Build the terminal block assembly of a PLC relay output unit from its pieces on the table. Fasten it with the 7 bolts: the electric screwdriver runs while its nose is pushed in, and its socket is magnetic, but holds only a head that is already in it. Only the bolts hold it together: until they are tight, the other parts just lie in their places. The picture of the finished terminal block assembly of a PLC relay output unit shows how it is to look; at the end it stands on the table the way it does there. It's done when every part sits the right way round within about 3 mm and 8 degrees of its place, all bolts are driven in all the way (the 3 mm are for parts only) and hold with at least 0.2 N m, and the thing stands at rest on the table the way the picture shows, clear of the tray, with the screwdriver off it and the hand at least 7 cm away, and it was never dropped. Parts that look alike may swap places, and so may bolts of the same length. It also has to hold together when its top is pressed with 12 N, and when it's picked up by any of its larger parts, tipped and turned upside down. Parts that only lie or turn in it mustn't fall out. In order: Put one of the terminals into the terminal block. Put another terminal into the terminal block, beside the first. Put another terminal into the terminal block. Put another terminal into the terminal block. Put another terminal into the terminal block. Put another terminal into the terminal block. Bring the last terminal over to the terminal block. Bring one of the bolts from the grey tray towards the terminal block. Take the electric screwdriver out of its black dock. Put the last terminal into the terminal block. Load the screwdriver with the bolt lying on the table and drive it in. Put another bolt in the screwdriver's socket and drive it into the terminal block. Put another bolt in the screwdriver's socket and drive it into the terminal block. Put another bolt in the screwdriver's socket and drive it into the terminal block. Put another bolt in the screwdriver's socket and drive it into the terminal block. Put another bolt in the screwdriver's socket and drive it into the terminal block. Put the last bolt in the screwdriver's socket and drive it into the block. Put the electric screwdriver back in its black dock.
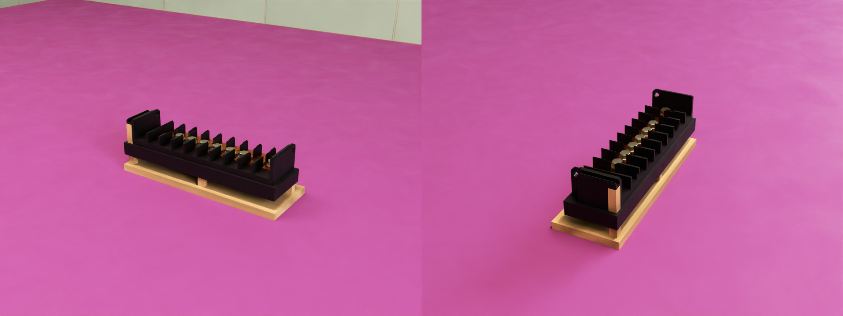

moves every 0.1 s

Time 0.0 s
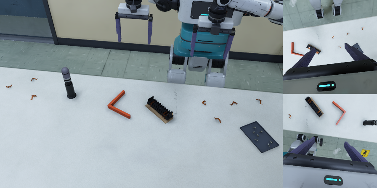C544 R489674515499600495400500509128e462612584 L570669486499600498599501489128e638626498

hold
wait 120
L501503500500499500460
L502508499500496500460e504500499
L503516497500492500460e508499499
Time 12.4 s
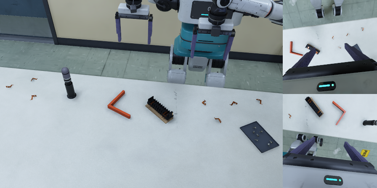C544 R489674515499600494400500509128e462612584 L570671486499600498600501493121e638626498

L505527496500488500500
L507536496500484500460
L508543494500480500460e515516494
L508547493500478500460
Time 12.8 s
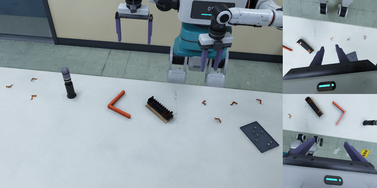C544 R489674515499600495400500509128e462612584 L572686484500600498599501516049e644631496

L508547494500478500465
L508547494500478501500
L508547493500477501500
L509546492500478500500
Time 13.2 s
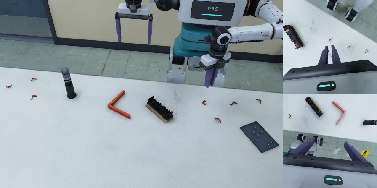C544 R489674515499600495400500509128e462612584 L575710481500600498585501552014e649640494

L508544494500482500500
L506538496500486500500
L504531497499490500500
L502522497499494500500
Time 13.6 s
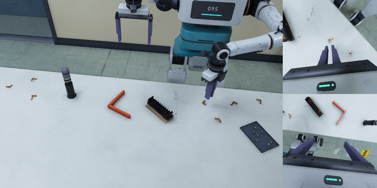C544 R489674515499600494400500509128e462612584 L577726479501600498573501568014e650649493

L501514498
L500507499
hold
L500500500
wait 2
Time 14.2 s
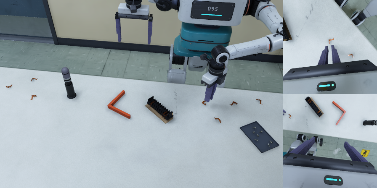C544 R489674515499600495400500509128e462611584 L577728479501600497573501569014e650651493

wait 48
L500501500
L500503500500501500500
L500507500500503500500
L498511501500505500500
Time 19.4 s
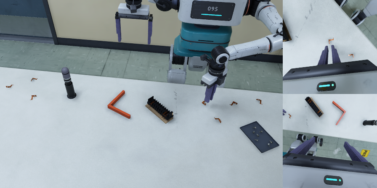C544 R489674515499600495400500509128e462611584 L577730479501600497574501567014e650652493

L497514501500506500500
L498515500500504500500
L499515500500502500500
L499513500
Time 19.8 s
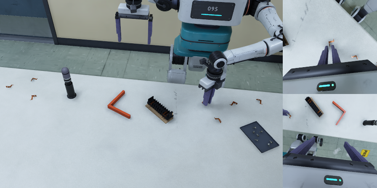C544 R489674515499600495400500509128e462611584 L576736479501600498578501562014e649655493

L499510500
L500507500
L500505501
hold
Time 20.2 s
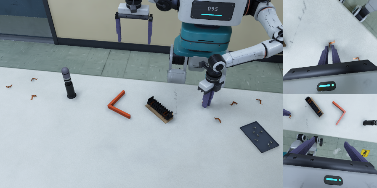C544 R489674515499600495400500509128e462611584 L576740479501600498578501562014e648657493

hold
L500500500500500501486
hold
L500501500500500500500
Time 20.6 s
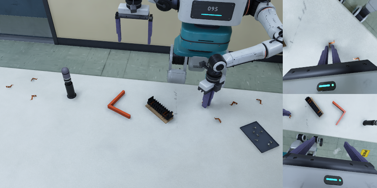C544 R489674515499600495400500509128e462611584 L576740479500600497578502562013e649657493

hold
hold
hold
hold
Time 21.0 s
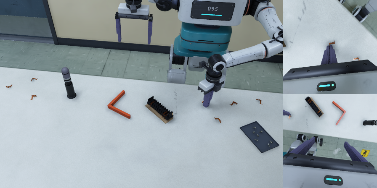C544 R489674515499600494400500509128e462611584 L576740479500600498578501562001e649657493

hold
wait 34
L500498500
L500495500
L500489499
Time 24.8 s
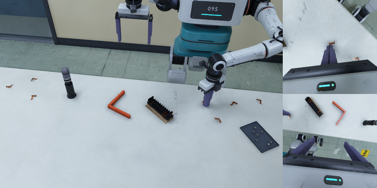C544 R489674515499600495400500509128e462612584 L576739479500600498578501562001e649656493

L501483499
L501480500
L499479500e500486500
L500483500
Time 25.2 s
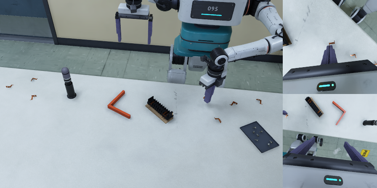C544 R489674515499600495400500509128e462611584 L576730479500600497578502562001e650652493

L501488500
L501494500
hold
hold
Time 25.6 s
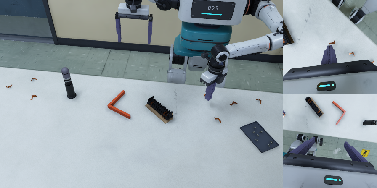C544 R489674515499600495400500509128e462611584 L576727479500600497578501562001e650650493

hold
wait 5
R501501499500501499500
R502504498499504498500
R504507497499507497500
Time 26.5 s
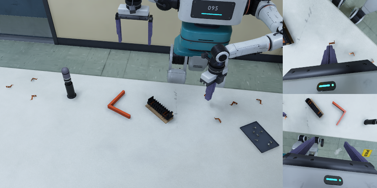C544 R490675514500600494401501512128e461611584 L576727479500600497578501562001e650650493

R506509495499509496500e495509498
R508512494498512495500
R510514493498516493500e492514499
R512515492498518492500e491517499
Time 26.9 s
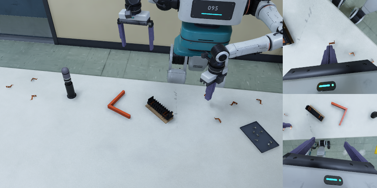C544 R494681511508599490407511534128e459616583 L576727479500600497578501562001e650650493

R514517492499521490500
R516518491500523489500e490521501
R517518491500525487500
R517518491501528486500e490526504
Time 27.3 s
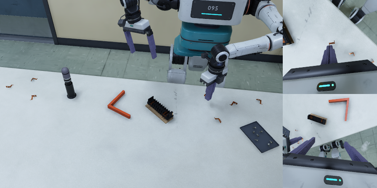C544 R502688506521597485429526565128e455624583 L576727479500600497578501562001e650650493

R519516491502530484500
R520515491504531483500e492528506
R519514491506532481500
R518513491507533480500e493529509
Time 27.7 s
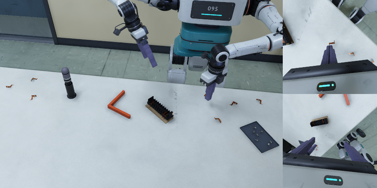C544 R511694500538590477476533591128e451636586 L576727479500600497578501562001e650650493

R518510492508534479500
R516508493510534478500
R515506493511533477500
R512504493512532477500
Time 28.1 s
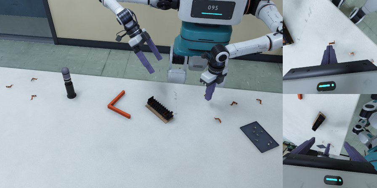C544 R517697496552579467535515593128e450648591 L576727479500600497578501562001e650649493

R510503493512531477500
R508501494513529476500e502524516
R506500495513527476500
R504500495513526477500
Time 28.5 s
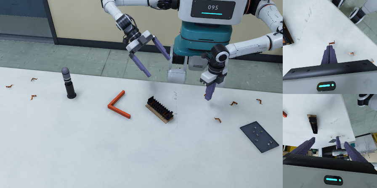C544 R520698493562565456570479568128e451659598 L576727479500600497578501562001e650649493

R502498495512524478500e504516516
R500498496511521480500
R499498497511519481500
R497496497509517482500
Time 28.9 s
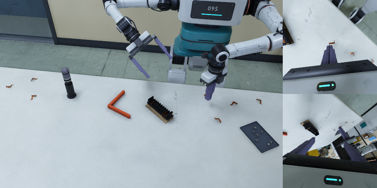C544 R519697491565554446576446537128e453665605 L576727479500600497578501562001e650650493

R497498498508514485500
R497498499506511487500
R498498499505509490500
R498499499504507492500
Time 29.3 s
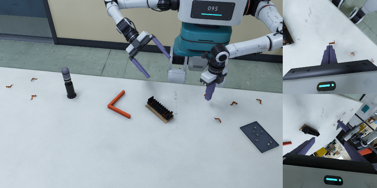C544 R517696491565547440569430519128e455669609 L576727479500600497578501562001e650650493

R499499499502504495500
R500500500501502498500
hold
hold
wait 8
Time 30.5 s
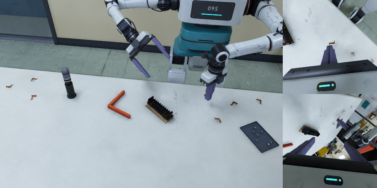C544 R517696491564546439567428516128e455670610 L576727479500600497578501562001e650650493

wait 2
L495499500500502501500
L488497500500505503500
L479494501499510506500
R500500500500500500460 L471491501497515509500
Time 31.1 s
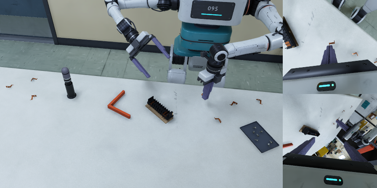C544 R517696491564546439567428516128e455670610 L571726479495600497583506555001e648650493

R500504500500500500460 L463488501495519511500
R500509501500500500460 L455486502494523513500
R499516500 L452486503492525514500
R499524498 L451486503490525514500
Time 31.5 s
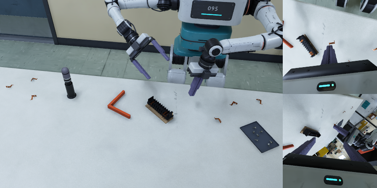C544 R517700491564546439567428516112e455670611 L554720480475597493594526523001e644651493

R502527496500500500460e497494492 L452485502489524514500
R504526492500500500460 L452484502488523514500
R505521490500500500460 L453483502487523514500
R505513488500500500460 L453482502485522514500
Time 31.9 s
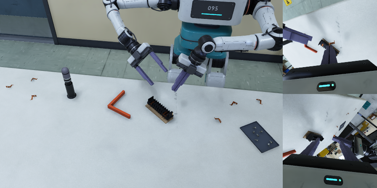C544 R519711488565545439567428517083e453667605 L534714480452587489587545482001e638654493

R505506489500500500460 L457483502485520513500
R503503493501500500460 L463487503486517511500
R502502496501500500470 L472490502488512508500
L481493501492508505500
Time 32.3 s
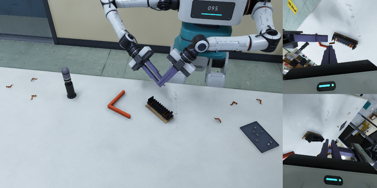C544 R520713484565546439567427516012e451662599 L517709481436576487571551451001e632656494

R501500499 L490496500496504503500
hold
R500500500
hold
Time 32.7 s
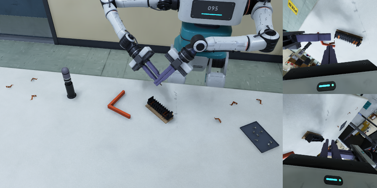C544 R521713484565546439567427516012e451661598 L515708480434574486568551447001e631656494

hold
hold
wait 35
R501500499
R501500498
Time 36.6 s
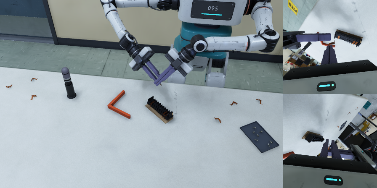C544 R521713484565546439567427516012e451661598 L515708480434574486568551447001e631656494

R502500496
R502500495500500501500e498493491
R501501495e500501495 Le500498500
R502501495
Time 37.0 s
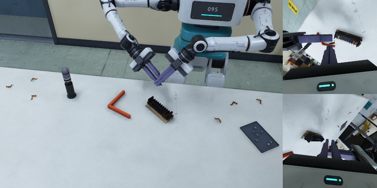C544 R521714482564547439567428516012e450659595 L515708480434574486568551447001e631656494

R503501495e501511497 Le500498500
R504502496e502513499
R503500498
R502500499e503503500
